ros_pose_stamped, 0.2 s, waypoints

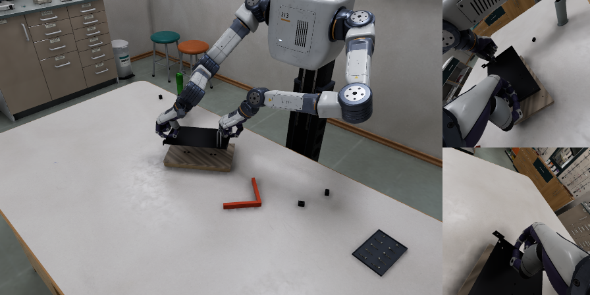R 635 -203 104, 0 0 -100, 56 -83 0, 0, tips 18 39 106, 19 51 108, 7 45 63, -10 43 56, -22 42 51. L 470 -27 103, 0 0 -100, -56 83 0, 0, tips 18 -39 106, 20 -51 108, 7 -45 63, -10 -43 56, -22 -42 51. Base. Camera 1295 695 856, -59 -55 -59, -68 73 0
right_pose: {position: {x: 0.6350, y: -0.2029, z: 0.1035}, orientation: {x: -0.956, y: -0.295, z: -0.001, w: 0.001}}
right_gripper: {position: 0.0000}
right_thumb: {thumb_x: 0.0178, thumb_y: 0.0387, thumb_z: 0.1057}
right_index: {index_x: 0.0193, index_y: 0.0510, index_z: 0.1078}
right_middle: {middle_x: 0.0069, middle_y: 0.0450, middle_z: 0.0629}
right_ring: {ring_x: -0.0098, ring_y: 0.0434, ring_z: 0.0556}
right_little: {little_x: -0.0219, little_y: 0.0416, little_z: 0.0506}
left_pose: {position: {x: 0.4702, y: -0.0270, z: 0.1034}, orientation: {x: 0.295, y: -0.956, z: 0.000, w: 0.000}}
left_gripper: {position: 0.0000}
left_thumb: {thumb_x: 0.0180, thumb_y: -0.0392, thumb_z: 0.1062}
left_index: {index_x: 0.0196, index_y: -0.0509, index_z: 0.1077}
left_middle: {middle_x: 0.0068, middle_y: -0.0448, middle_z: 0.0628}
left_ring: {ring_x: -0.0104, ring_y: -0.0427, ring_z: 0.0557}
left_little: {little_x: -0.0217, little_y: -0.0417, little_z: 0.0506}
base: {forward: 0.0000, left: 0.0000, turn_left: 0.000}

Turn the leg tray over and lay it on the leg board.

right_pose: {position: {x: 0.6343, y: -0.2026, z: 0.1037}, orientation: {x: -0.956, y: -0.295, z: -0.001, w: 0.001}}
right_thumb: {thumb_x: 0.0190, thumb_y: 0.0519, thumb_z: 0.0974}
right_index: {index_x: 0.0223, index_y: 0.0374, index_z: 0.0975}
right_ring: {ring_x: -0.0099, ring_y: 0.0436, ring_z: 0.0556}
right_little: {little_x: -0.0218, little_y: 0.0416, little_z: 0.0506}
left_pose: {position: {x: 0.4695, y: -0.0269, z: 0.1033}, orientation: {x: 0.295, y: -0.956, z: 0.000, w: 0.001}}
left_thumb: {thumb_x: 0.0190, thumb_y: -0.0525, thumb_z: 0.0986}
left_index: {index_x: 0.0225, index_y: -0.0366, index_z: 0.0962}
left_ring: {ring_x: -0.0107, ring_y: -0.0430, ring_z: 0.0553}
left_little: {little_x: -0.0210, little_y: -0.0411, little_z: 0.0512}
